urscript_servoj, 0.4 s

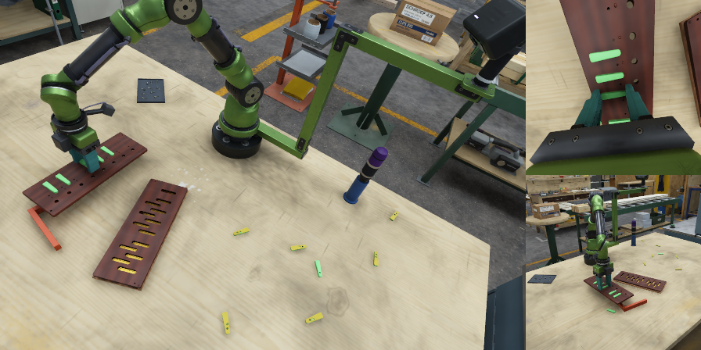R joints 22 33 -7 97 -11 58 -48, 397 -209 825, 1 -1 -100, -3 100 -1, 43. Camera 654 378 1460, -62 -24 -74, -53 83 18
servoj([0.3879, 0.5743, -0.1220, 1.6998, -0.1904, 1.0061, -0.8395])
rq_move(138)

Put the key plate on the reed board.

servoj([0.2387, 0.5883, -0.0553, 1.6796, -0.2378, 1.0139, -0.8129])
rq_move(165)
